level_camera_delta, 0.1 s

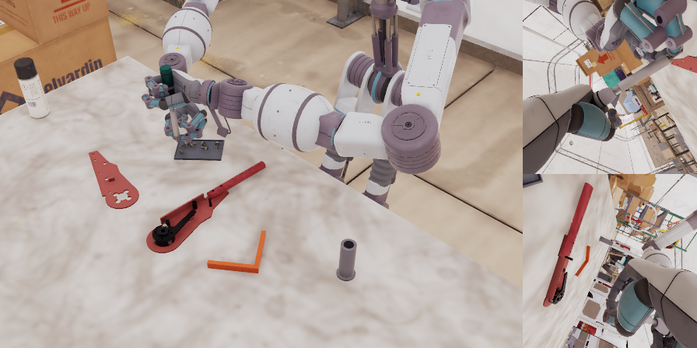R -259 1017 1304, -38 19 -90, 92 -1 -39, 0, tips 26 50 133, 27 68 136, 9 56 79. L -330 855 1274, -96 1 -29, 29 6 -96, 0, tips 47 -77 128, 30 -51 80, 8 -50 80. Base. Camera 1970, -2 66 75, 100 3 0

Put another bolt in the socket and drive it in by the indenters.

R500498500500500500500t502518490i504481486m500500500 L500502501500500501500t499498498i501492494m500499499 B500500500
